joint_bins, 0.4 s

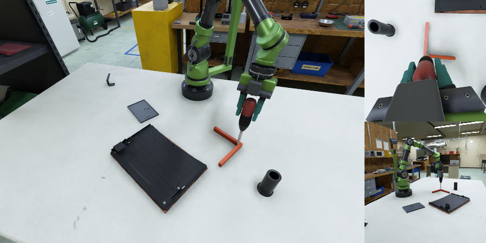R joints -17 13 -23 108 -25 61 43, 399 -67 171, 12 -21 -97, -87 -50 0, 41. Camera 678 -441 542, -65 33 -69, 47 88 -2

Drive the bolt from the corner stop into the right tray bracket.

128 127 128 131 129 123 130 84
